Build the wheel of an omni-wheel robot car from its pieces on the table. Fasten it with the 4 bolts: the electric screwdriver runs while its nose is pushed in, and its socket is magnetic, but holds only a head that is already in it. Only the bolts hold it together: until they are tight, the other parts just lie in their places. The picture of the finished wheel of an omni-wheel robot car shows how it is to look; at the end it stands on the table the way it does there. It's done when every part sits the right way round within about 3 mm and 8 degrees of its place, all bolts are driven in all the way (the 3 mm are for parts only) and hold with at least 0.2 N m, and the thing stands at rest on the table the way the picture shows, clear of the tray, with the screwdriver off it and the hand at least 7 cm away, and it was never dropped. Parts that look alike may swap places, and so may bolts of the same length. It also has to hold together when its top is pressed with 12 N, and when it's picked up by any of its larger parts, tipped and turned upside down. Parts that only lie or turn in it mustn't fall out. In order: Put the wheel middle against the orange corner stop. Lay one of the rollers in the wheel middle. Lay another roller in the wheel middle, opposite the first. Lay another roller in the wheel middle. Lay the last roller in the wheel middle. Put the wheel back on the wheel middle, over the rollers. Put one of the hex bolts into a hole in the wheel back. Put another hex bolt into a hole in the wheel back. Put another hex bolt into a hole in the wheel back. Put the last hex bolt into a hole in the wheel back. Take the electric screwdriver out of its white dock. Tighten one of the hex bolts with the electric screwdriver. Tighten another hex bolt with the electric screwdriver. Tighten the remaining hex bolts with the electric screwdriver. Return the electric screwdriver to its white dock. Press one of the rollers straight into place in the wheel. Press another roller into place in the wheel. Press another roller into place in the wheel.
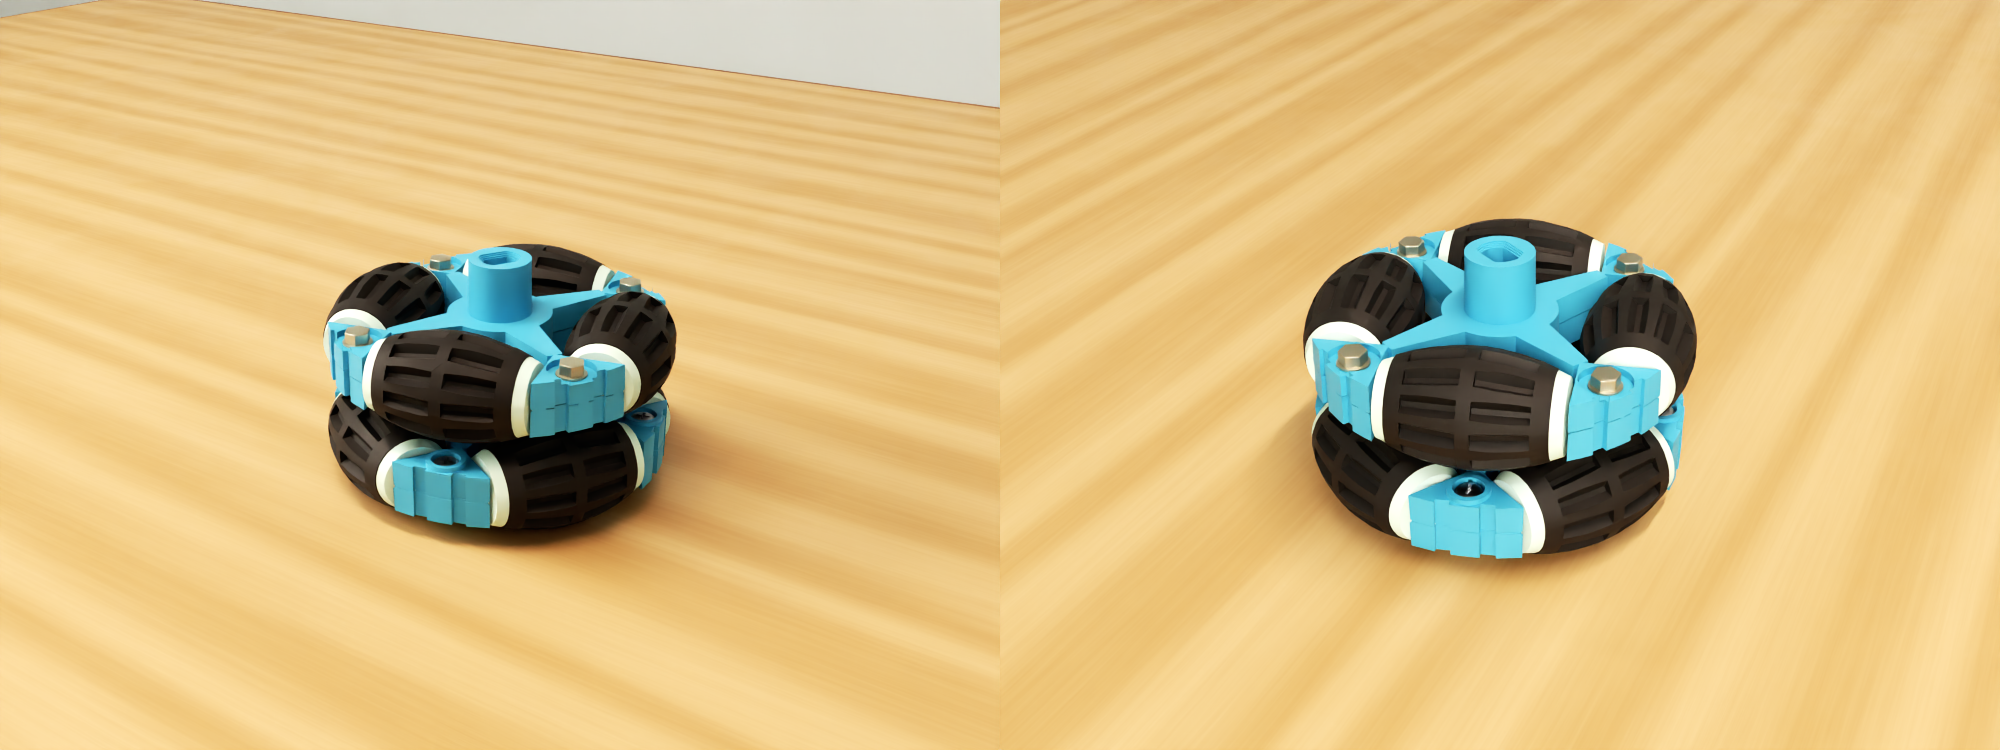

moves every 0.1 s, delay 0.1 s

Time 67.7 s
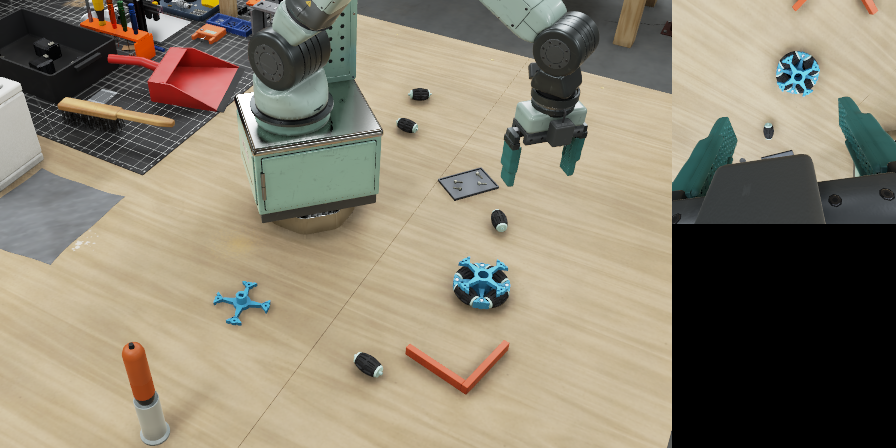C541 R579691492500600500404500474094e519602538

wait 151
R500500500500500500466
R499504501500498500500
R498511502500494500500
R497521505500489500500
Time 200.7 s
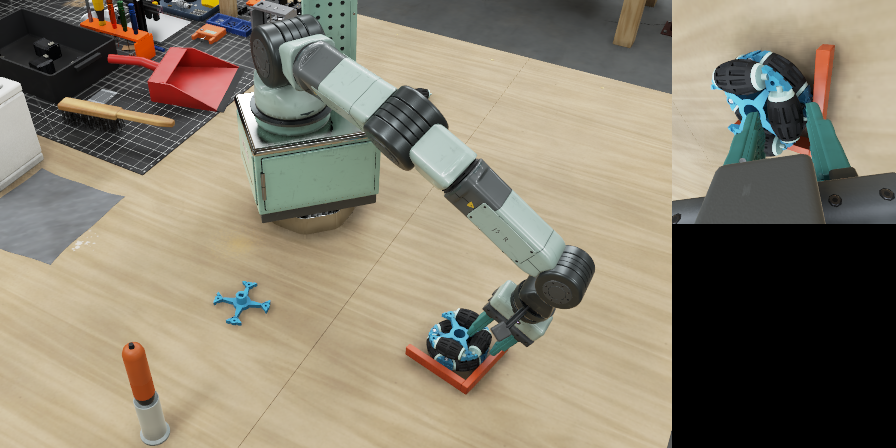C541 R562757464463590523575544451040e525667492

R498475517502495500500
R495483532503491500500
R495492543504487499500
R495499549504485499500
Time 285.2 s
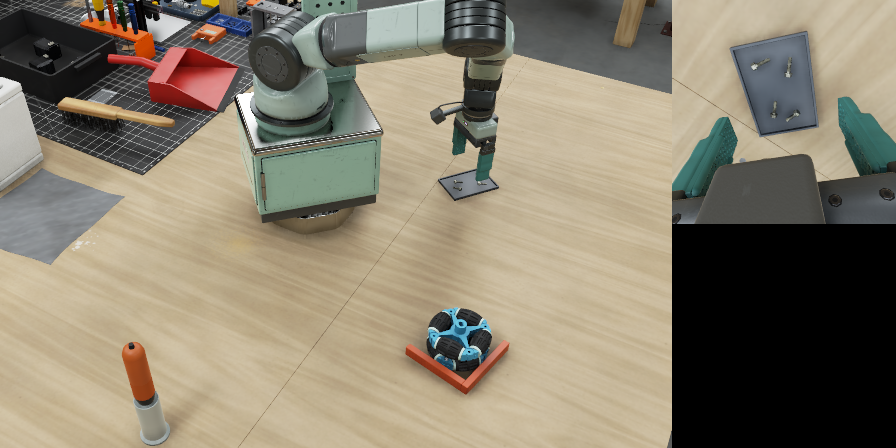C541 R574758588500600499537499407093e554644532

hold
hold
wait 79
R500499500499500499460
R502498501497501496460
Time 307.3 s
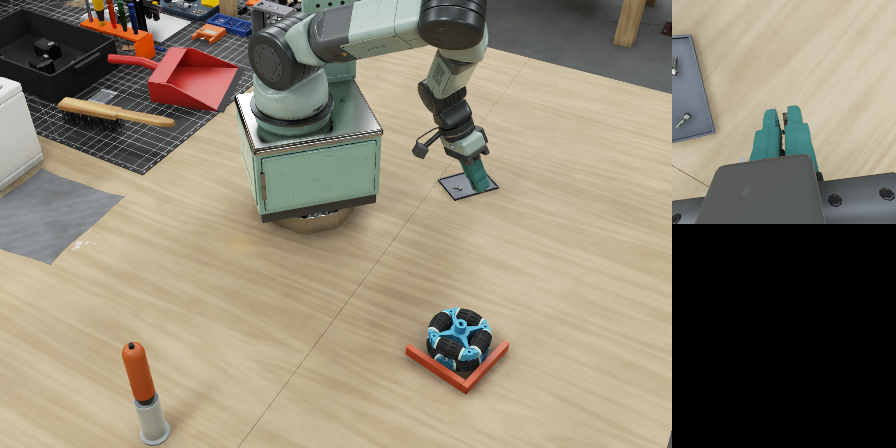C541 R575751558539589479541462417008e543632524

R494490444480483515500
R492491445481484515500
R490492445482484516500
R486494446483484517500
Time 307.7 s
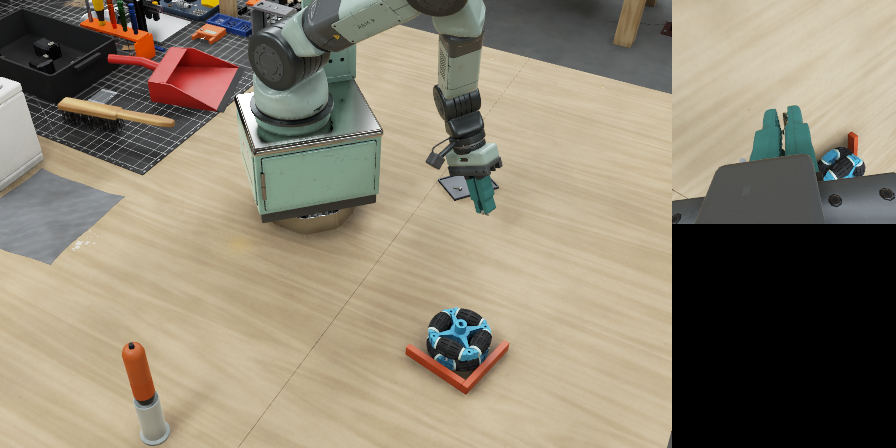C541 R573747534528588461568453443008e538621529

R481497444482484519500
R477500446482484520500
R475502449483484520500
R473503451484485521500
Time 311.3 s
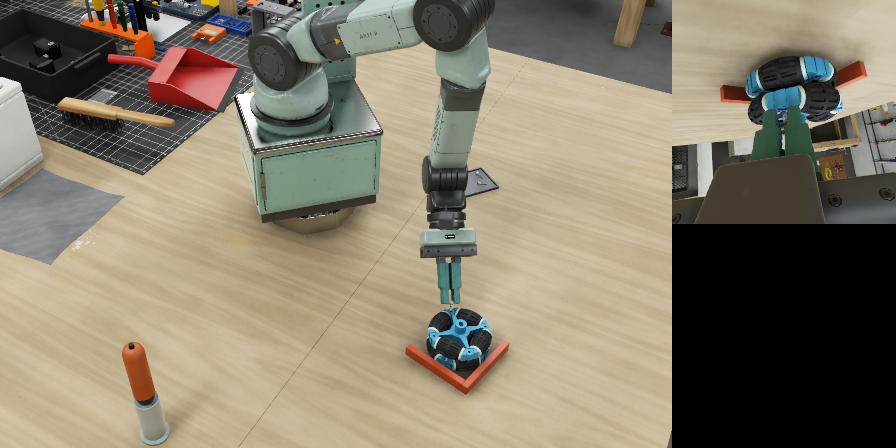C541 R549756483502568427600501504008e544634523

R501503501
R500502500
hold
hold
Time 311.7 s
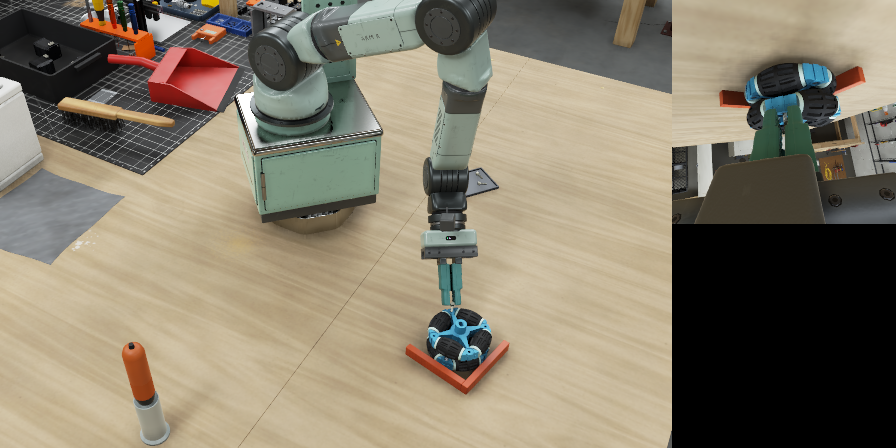C541 R550757483502568427600501504008e545636523

R500501500
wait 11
Re495502491
hold
hold
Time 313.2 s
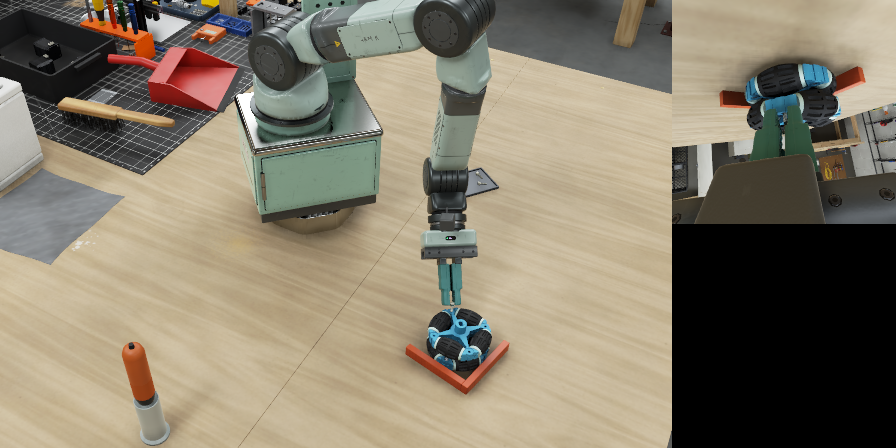C541 R550757483502568426600501504008e544636522

hold
hold
hold
hold
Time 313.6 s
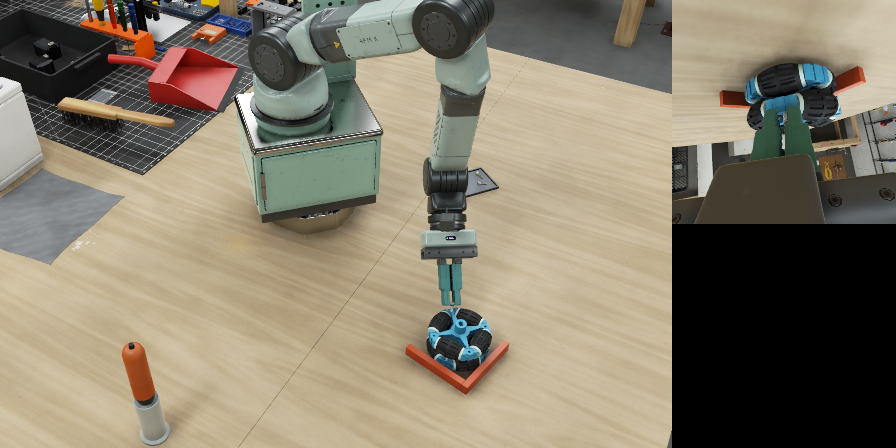C541 R550757483502568426600501504008e544636521

hold
hold
hold
hold
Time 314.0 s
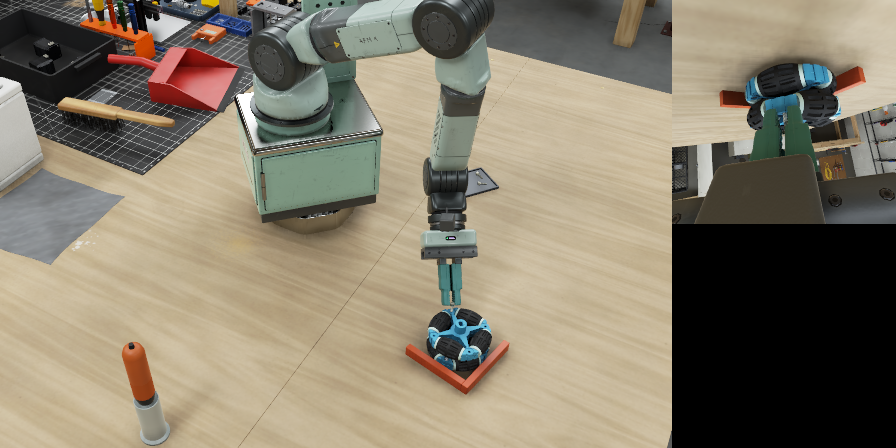C541 R550757483502568426600501504008e544636521

hold
hold
hold
hold
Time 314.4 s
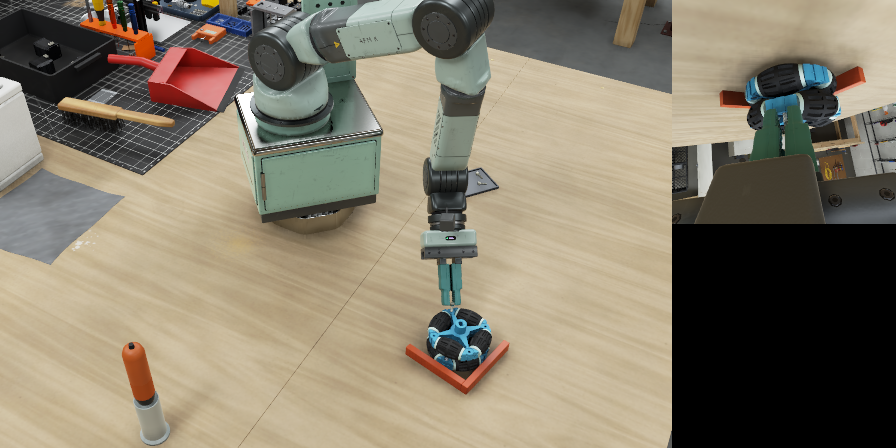C541 R550757483502568426600501504008e544636521

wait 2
R499501499
hold
R499500499
hold
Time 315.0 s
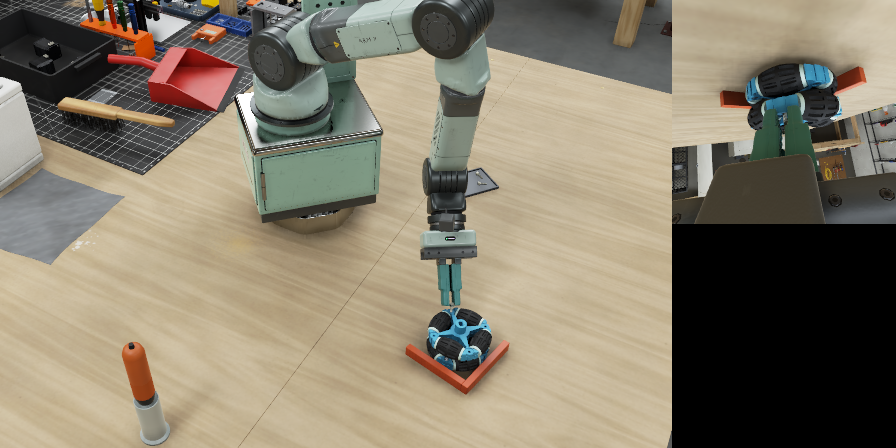C541 R550757483503568427600501504008e544636521

hold
R500501500
hold
hold
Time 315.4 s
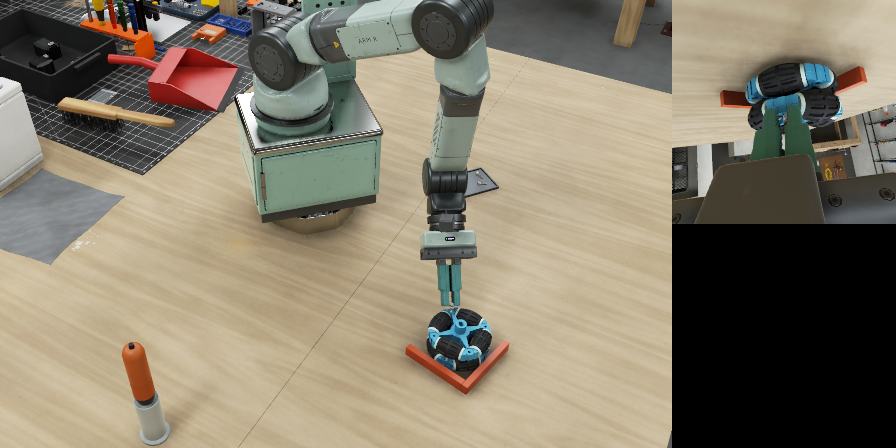C541 R550757483502568427600501504008e543636521

hold
R500501500
hold
R500501500
R500501500
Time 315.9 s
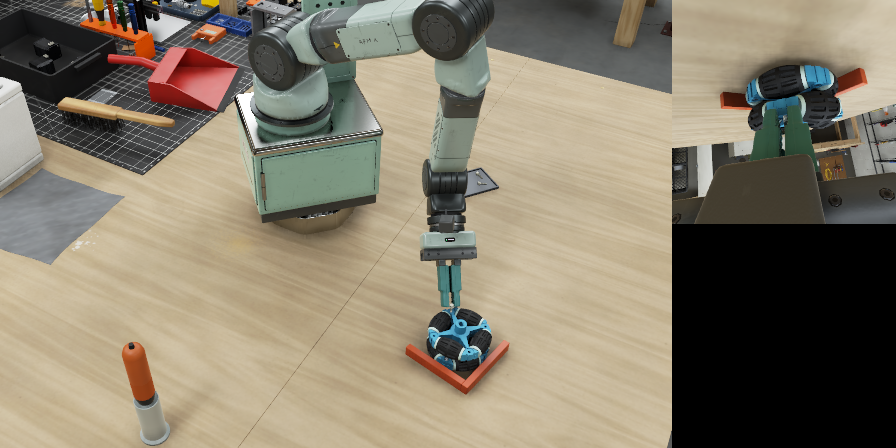C541 R550758483502568427600501504008e544637521

hold
hold
hold
hold
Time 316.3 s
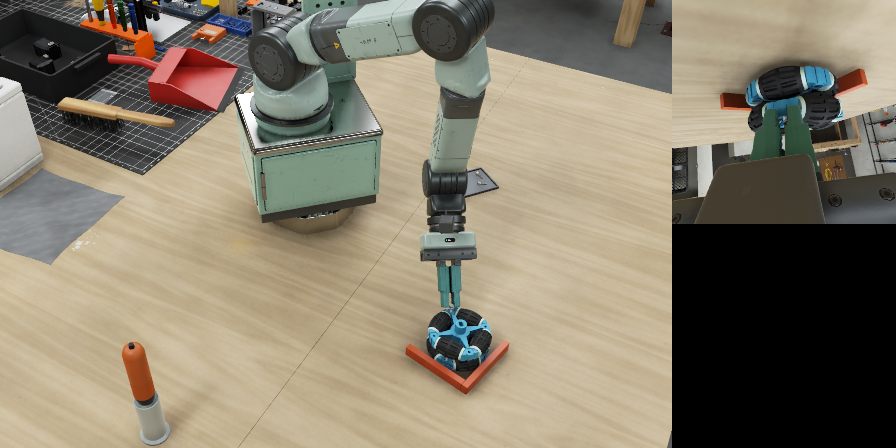C541 R550758483502568427600501504008e544637521

Re496501494
hold
hold
hold
hold
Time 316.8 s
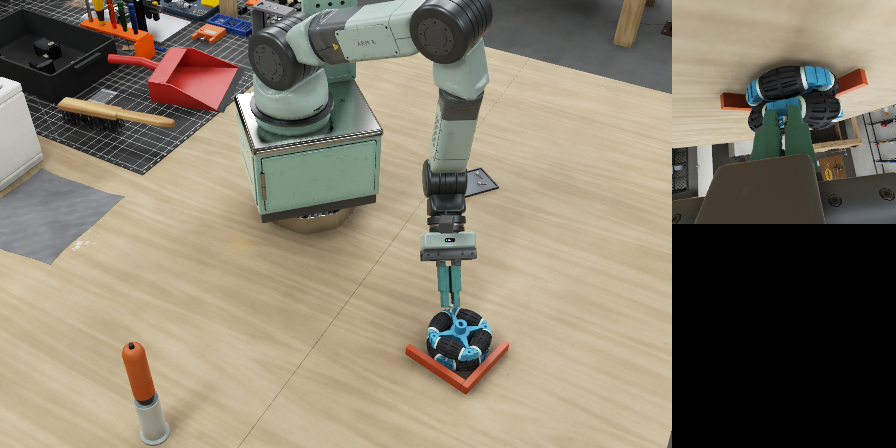C541 R550758483502568427600501504008e543637519

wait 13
R500500500500500500505
hold
hold
hold
hold
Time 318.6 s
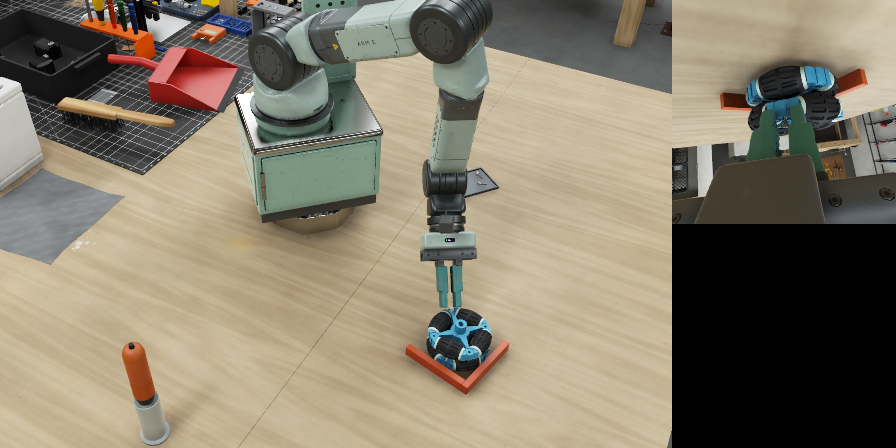C541 R550758483502568427600501504013e543637519

hold
hold
hold
hold
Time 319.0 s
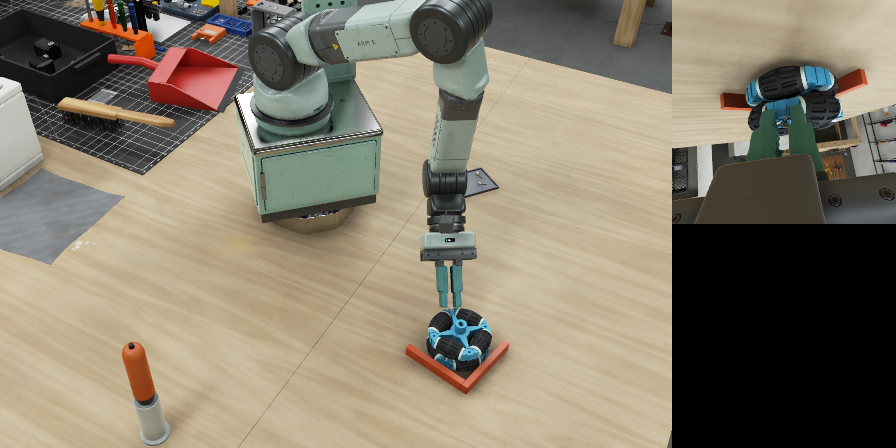C541 R550758483502568427600501504013e543637519

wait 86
R500499500
R500494503
R499487508
R500476512500500501500
R501470516502499503500
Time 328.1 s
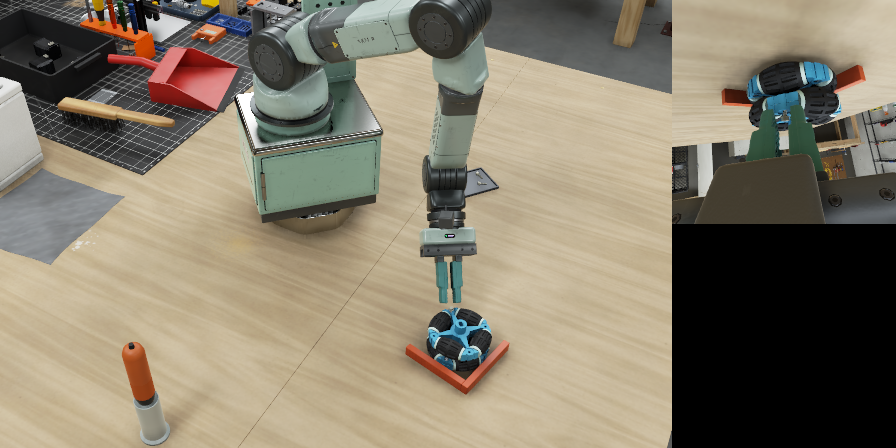C541 R549755485503568427600501504013e542634521

R505480530508497508500
R508497544515495515500
R510508553520493518500
R510511554521491518500
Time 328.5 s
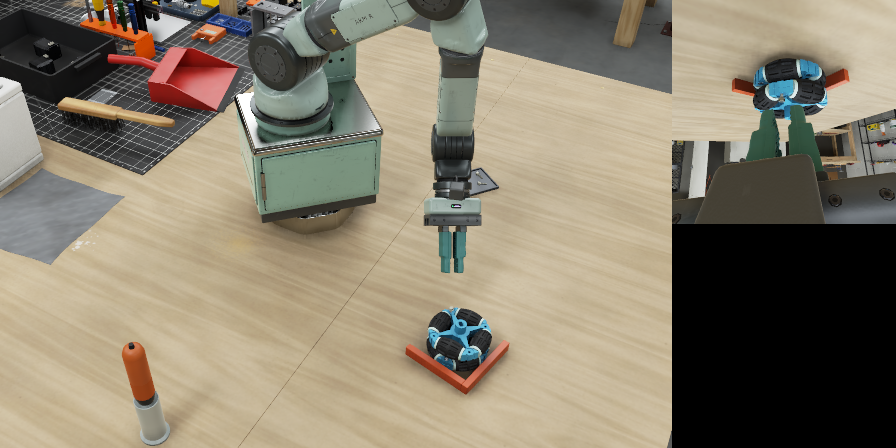C541 R551748497497576435599512509013e540623530

R510510555522490518500
R510509554522490517500e501504495
R509509555524490516500
R507510554524490515500
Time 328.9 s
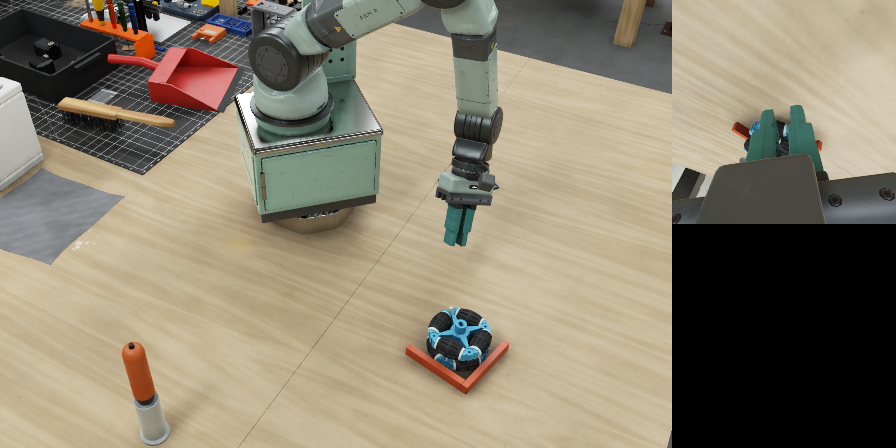C541 R556751520483590459590531529013e541622534

R507511555525489514500
R507511556525489513500
R508510556525490512500
R509509557526490511500
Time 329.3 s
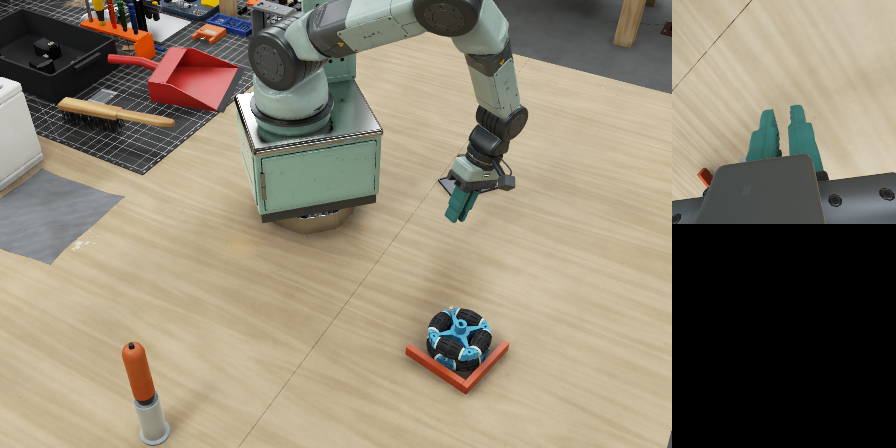C541 R559755543468594488577533554013e543631526

R510509556526490509500
R510508555526490508500
R509507552525491507500
R509506547523493506500
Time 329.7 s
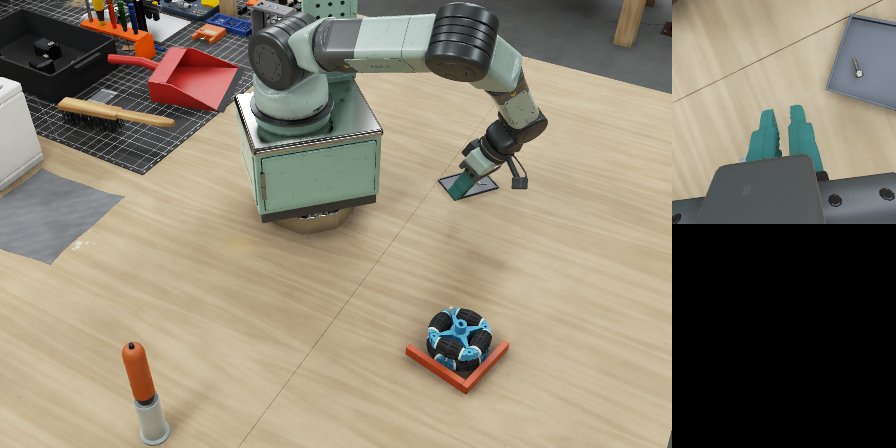C541 R563759564456589513565521573013e549649519

R507505535518495504500
R505503523512497503500
R502501512506499501500
hold
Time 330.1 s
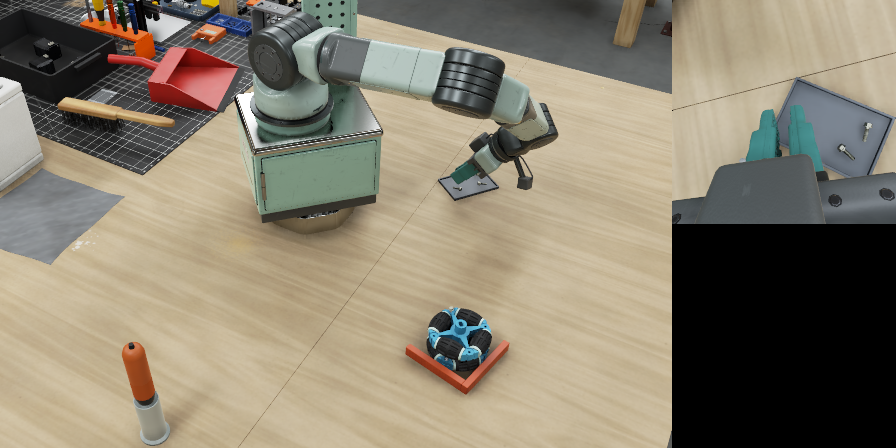C541 R566761582447577534555501583013e552665518

R500501501
R500501500500500500500
hold
hold
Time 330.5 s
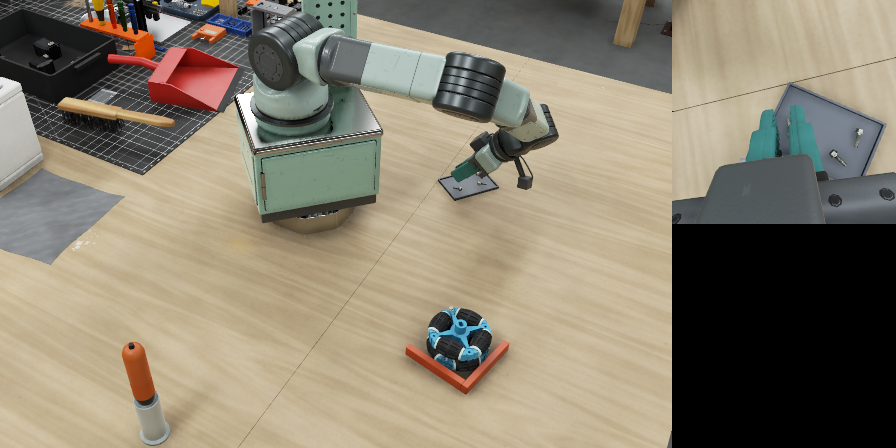C541 R567761584447577536555500583013e553666518

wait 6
R501505500
R501511500
R500515500500499500500
R500515500
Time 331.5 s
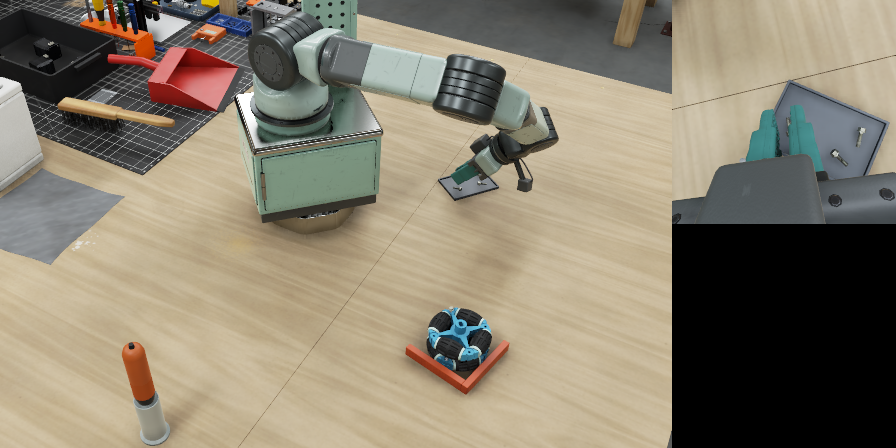C541 R567763584447577536555500583013e553667518

R500513500
R501510500
R501506500
hold
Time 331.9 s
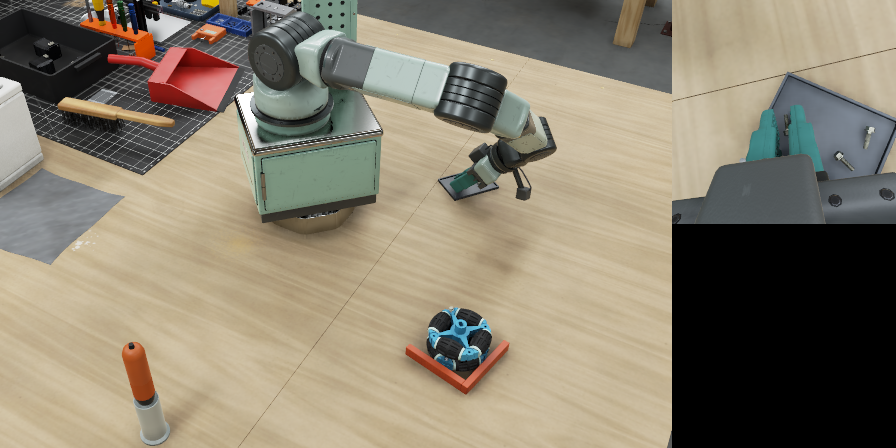C541 R567768584446577535555500584013e554671519

hold
R500500500500500500494
hold
hold
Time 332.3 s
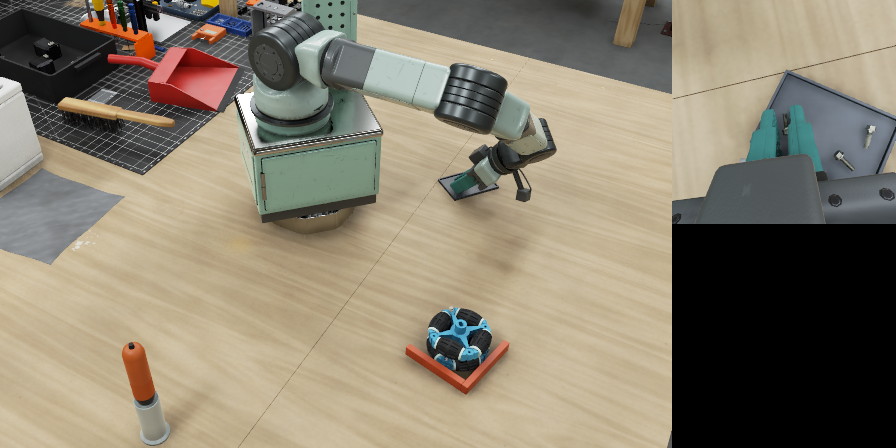C541 R567769584446577535555500584009e554672519

hold
hold
R500500500500500500497
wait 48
R500498500
R500492500
R500485497499501501500
R499481485494506503500
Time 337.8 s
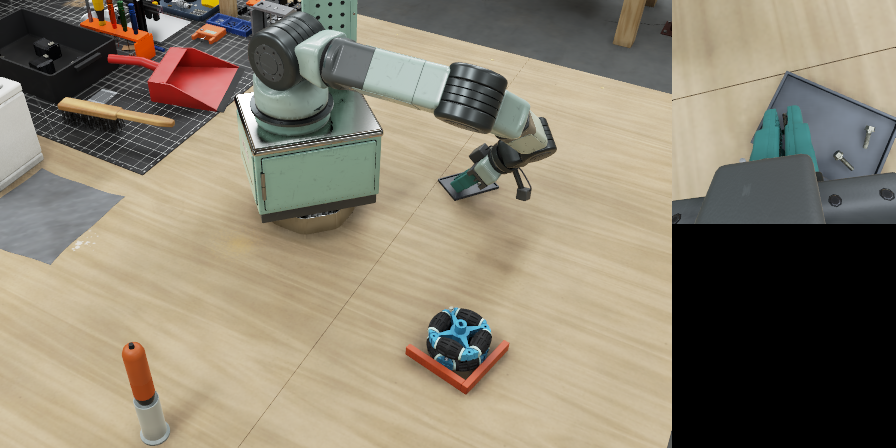C541 R567768584446577535555500584008e554671519

R499481472487511505500
R498487462482514507500
R499493457480516508500
R500496455480518508500
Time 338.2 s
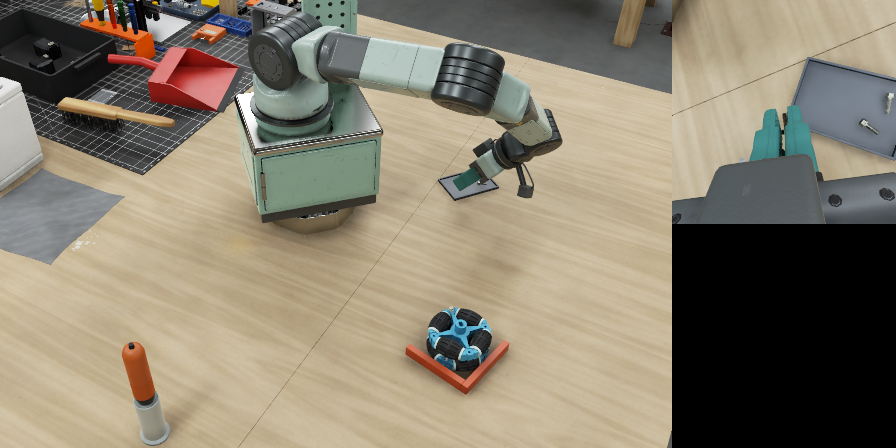C541 R566761573446579530565517574008e551660518

R500495455479518507500
R500494456478518506500
R501493456479517505500
R501493454478518505500
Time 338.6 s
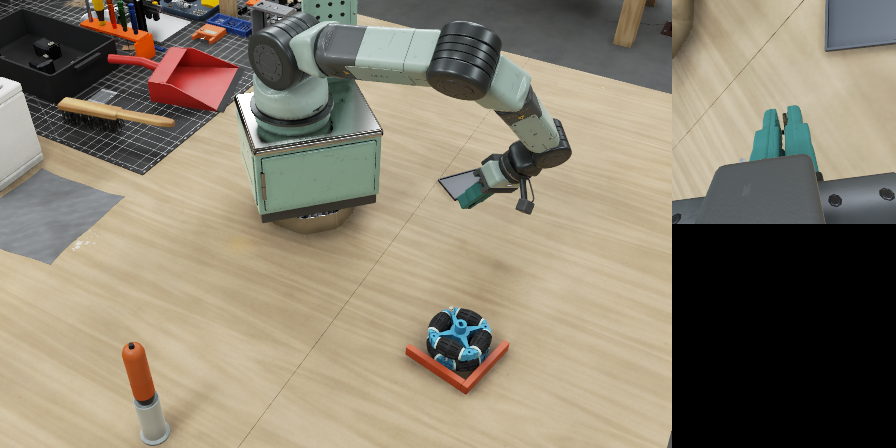C541 R566759554444580520578543545008e549652518

R500493455478518505500
R500494457478518504500
R502495458478518503500
R502494459479517502500
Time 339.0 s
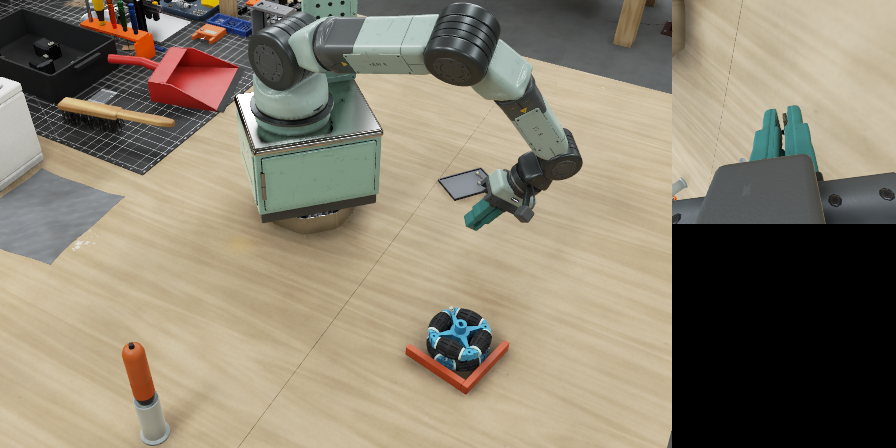C541 R566756535443581510582557506008e548646519

R502493457479517501500
R501494455478518501500
R500495454477518501500
R500495454477518500500
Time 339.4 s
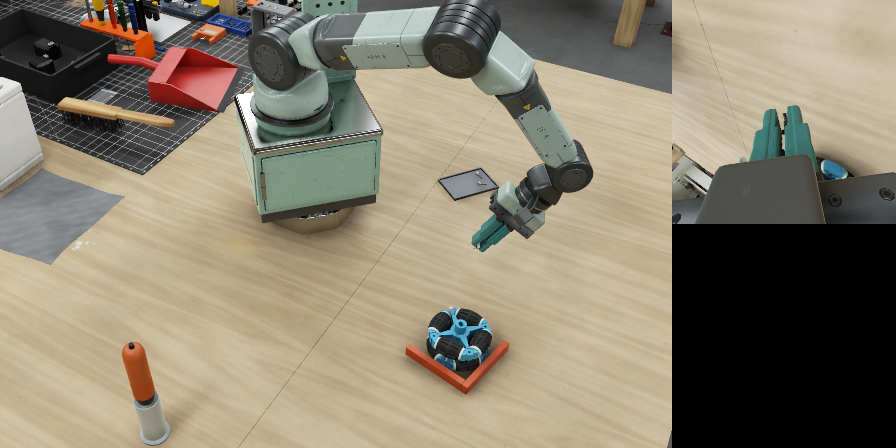C541 R567753517442581499577555467008e548644521

R500494455478518499500
R500493454478518498500
R500494455478517498500
R500495456478517497500
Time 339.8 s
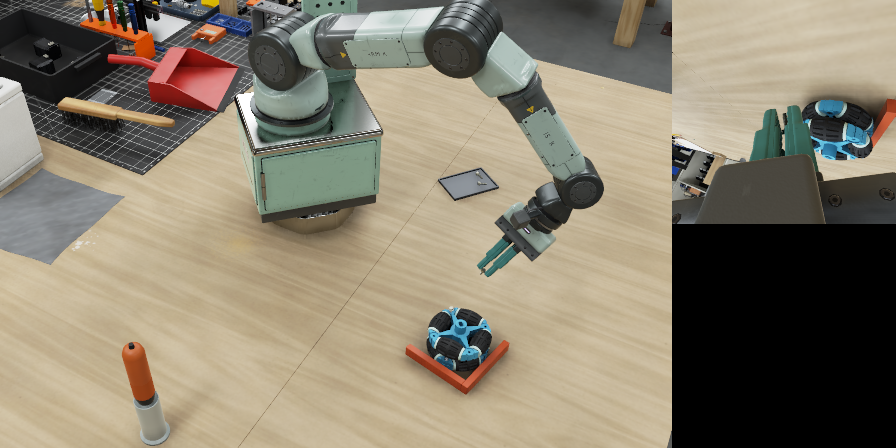C541 R567751497441580489563537432008e548645521

R500496456478517497500
R499503459480515497500
R497512466484512497500
R496516479490507498500
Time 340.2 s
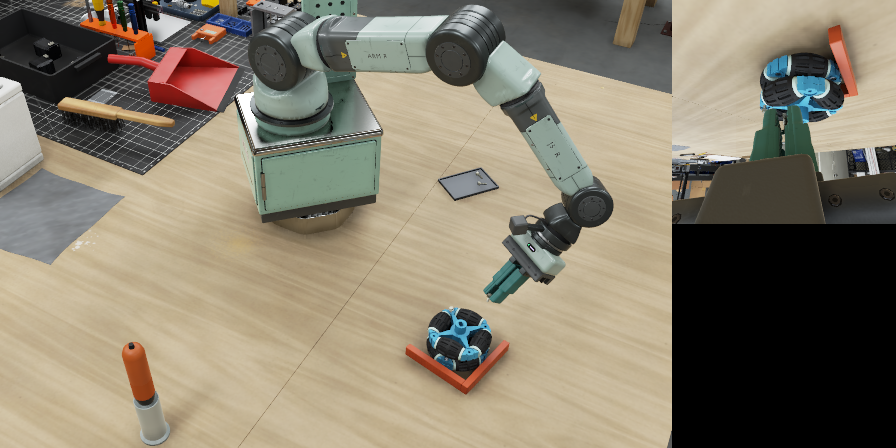C541 R566750479440577479544510411008e550649521

R497514491
R499509498
hold
hold
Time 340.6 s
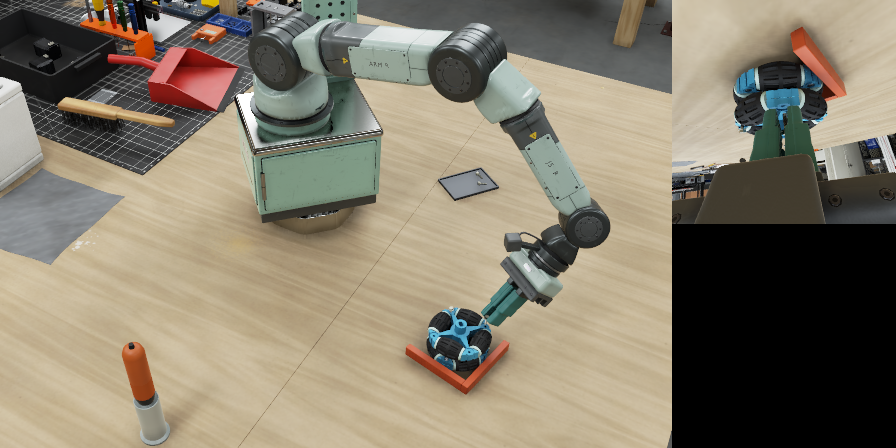C541 R565756473439576476538501408008e551655519

hold
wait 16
R501501500
R501503501
R501504501
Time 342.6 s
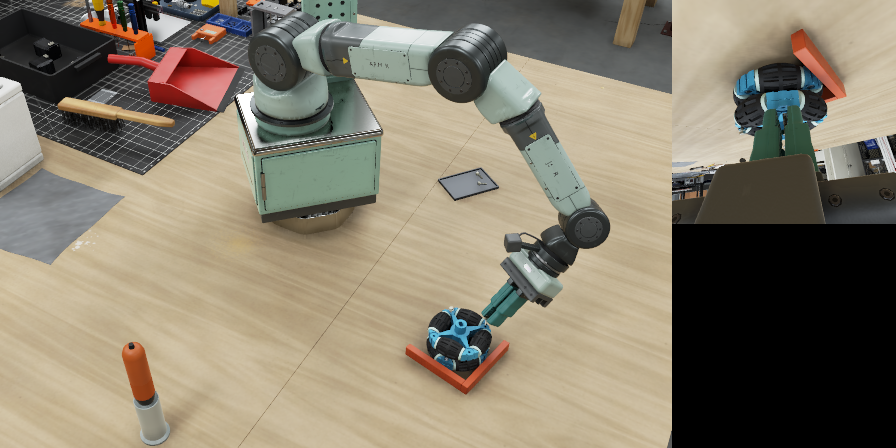C541 R565756473440576476538501408008e551655519

R501503501
hold
R500502500
hold
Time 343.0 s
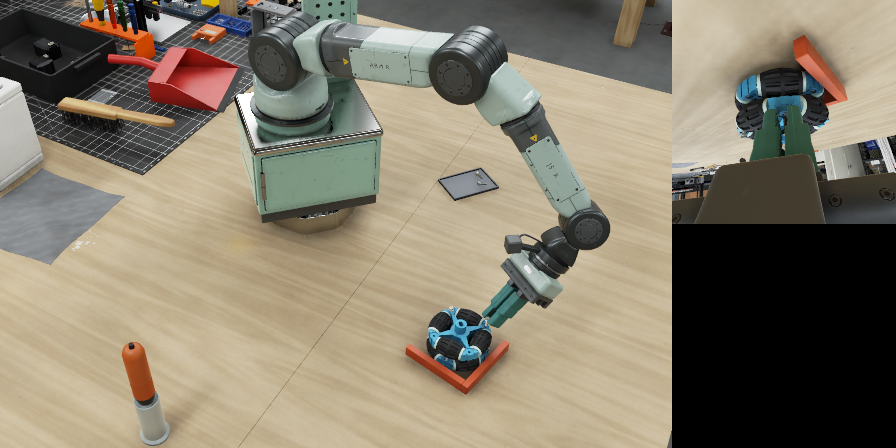C541 R566757474440576476538501408008e551656520

R500502500
hold
hold
hold
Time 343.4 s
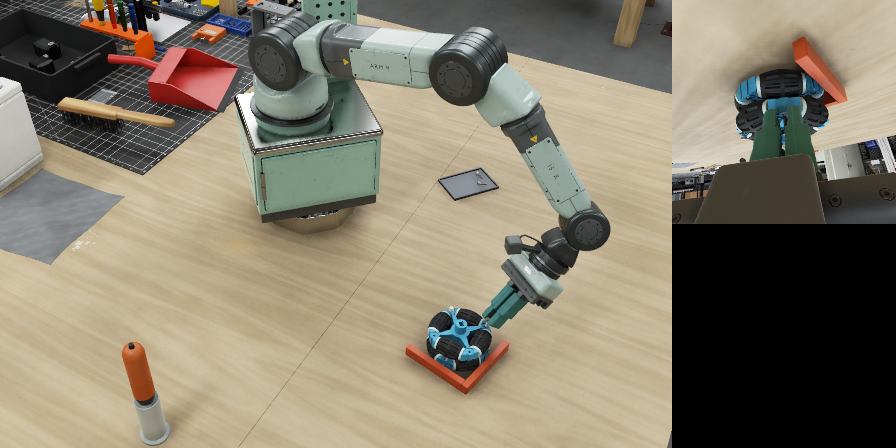C541 R566757473439576476538501408008e552657520

hold
hold
hold
hold
hold
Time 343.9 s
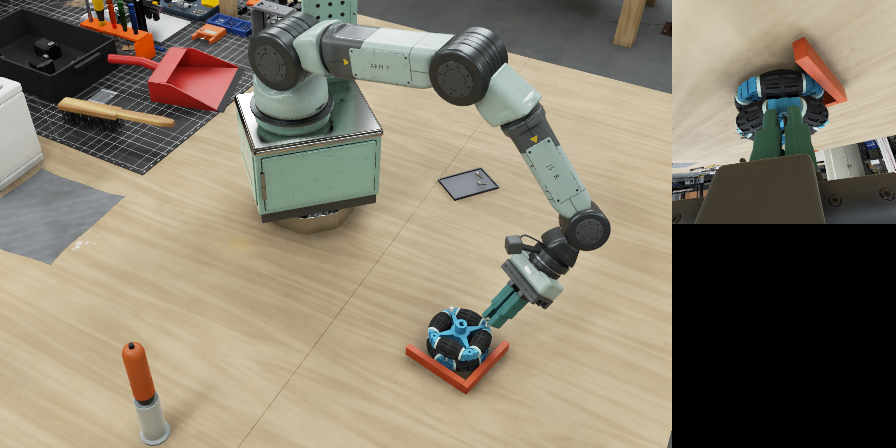C541 R566757474439576476538501408008e552657520

hold
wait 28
R499501499
hold
R498500499
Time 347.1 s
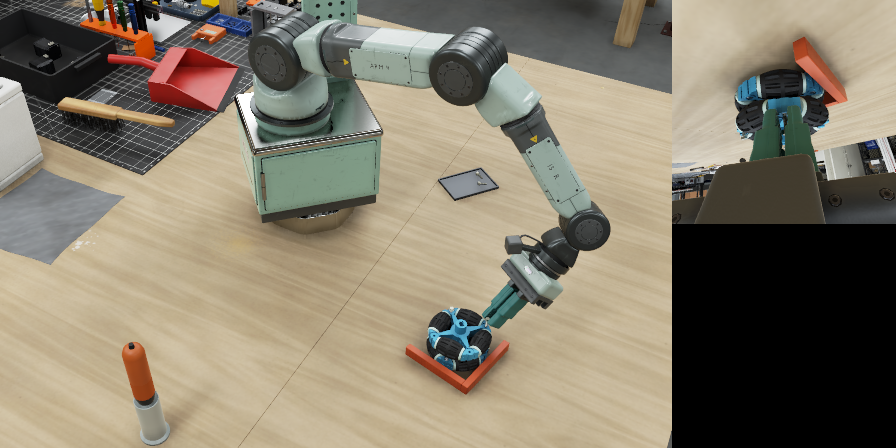C541 R566757473439576476538501408008e552657520

hold
hold
hold
R500501500
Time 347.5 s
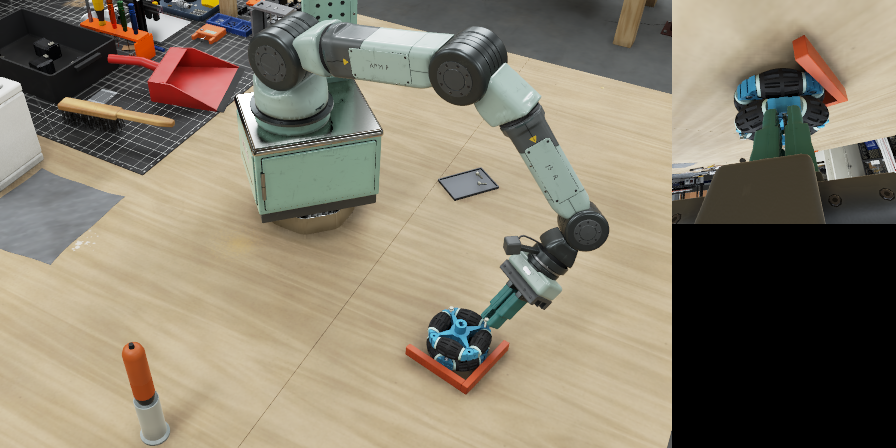C541 R565757473440576476538501408008e551656519

hold
hold
R500500499
R500501499
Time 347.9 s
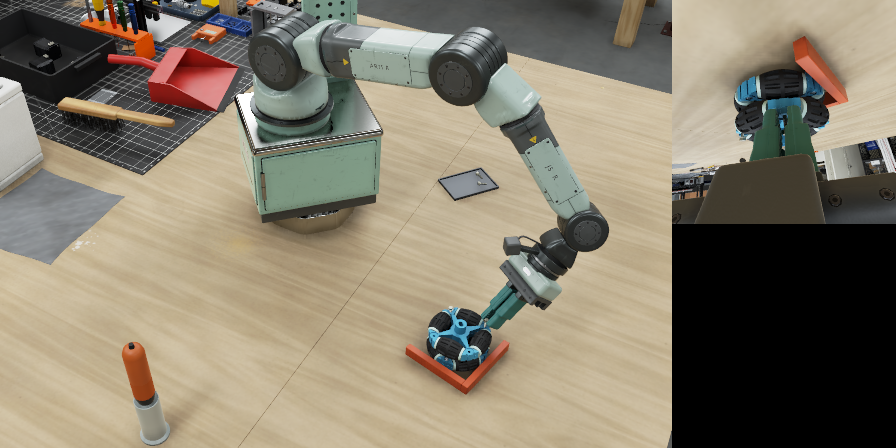C541 R565758473440576476538501408008e551657519

hold
R500501500
R500501500
hold
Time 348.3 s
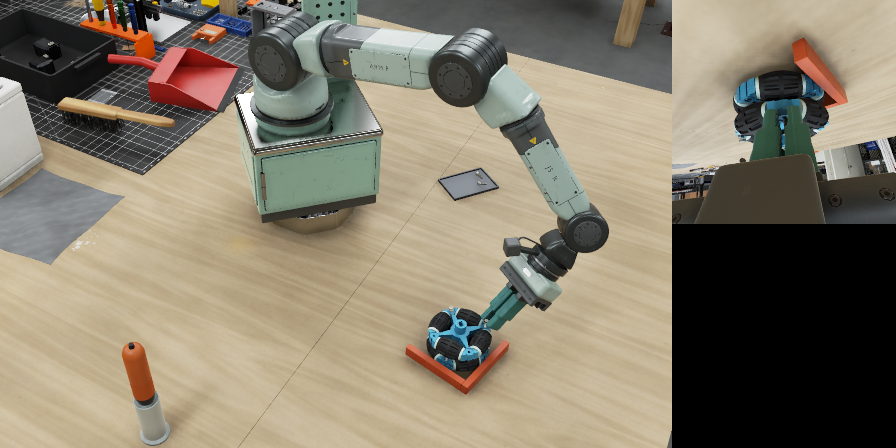C541 R565758473440576476538501408008e551657519

R500501500
hold
R500501500
hold
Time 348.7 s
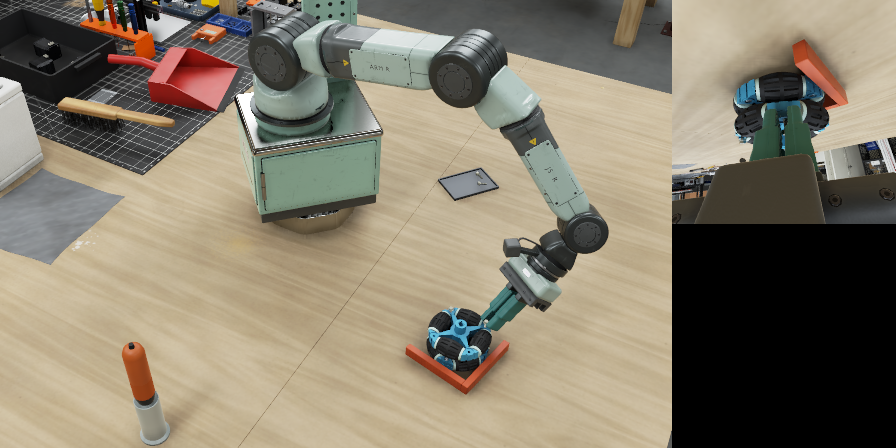C541 R565758473440576476538501408008e552657519

hold
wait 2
Re503499504
hold
hold
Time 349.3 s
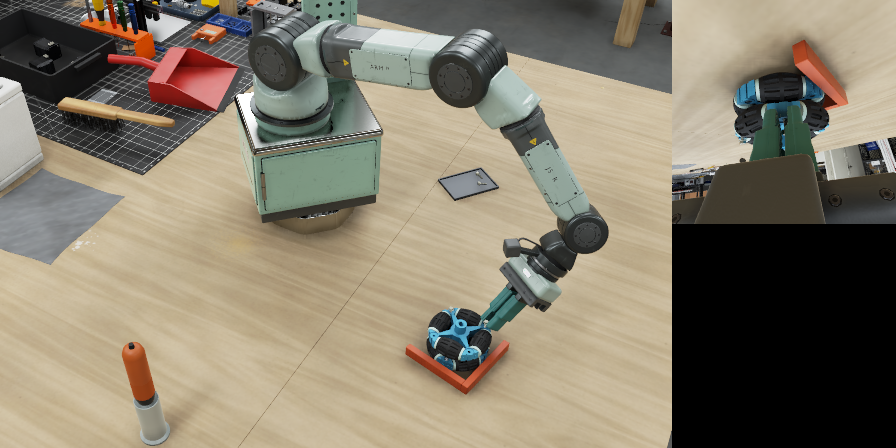C541 R565758473440576476538501408008e552657520

hold
hold
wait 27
R500500500500501500505
hold
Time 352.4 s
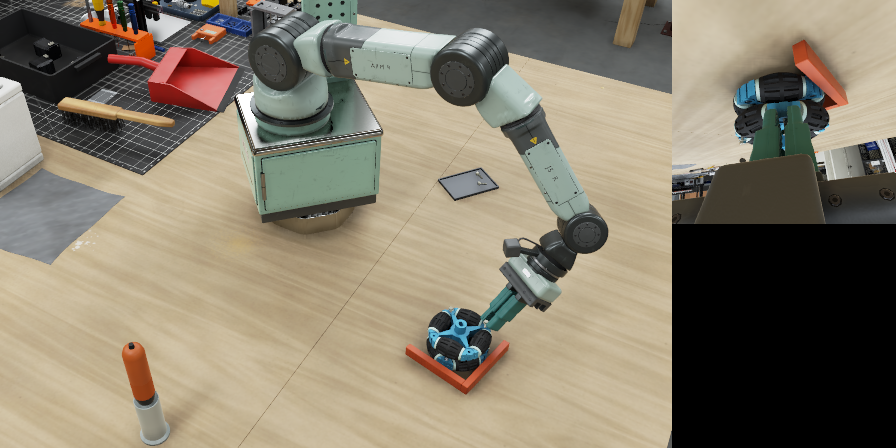C541 R565758473440576476538501408008e552657520

hold
hold
hold
hold
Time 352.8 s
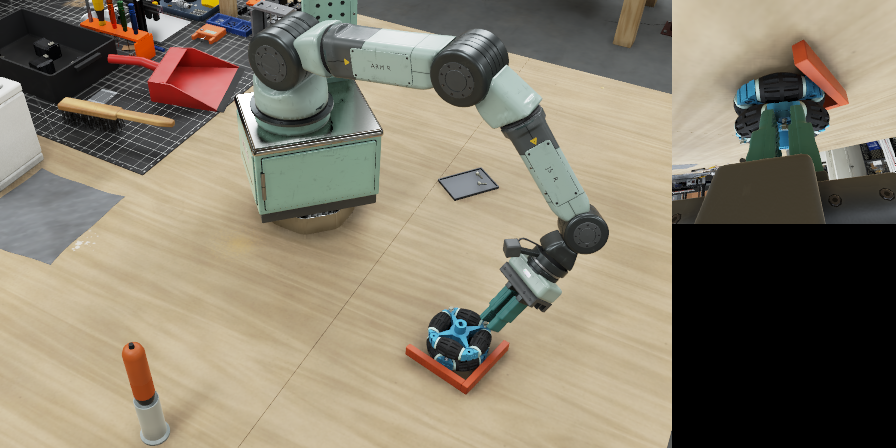C541 R565758473439576477538501407013e552658520

hold
hold
hold
hold
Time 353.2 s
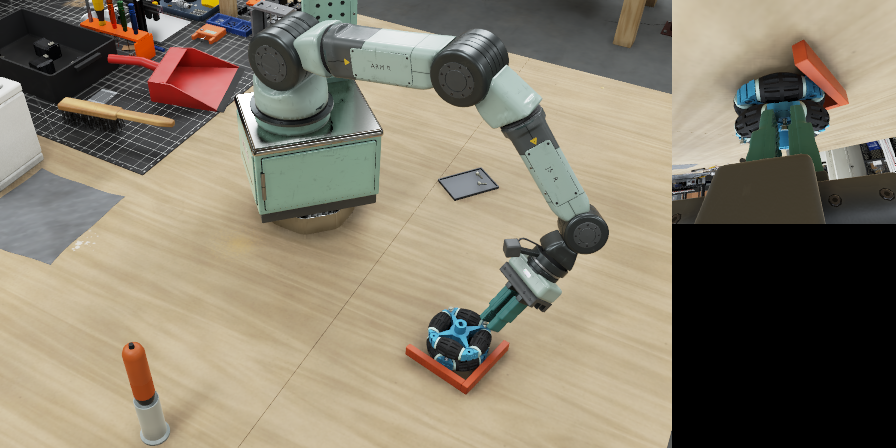C541 R565758473439576477538501407013e552658520

hold
hold
hold
hold
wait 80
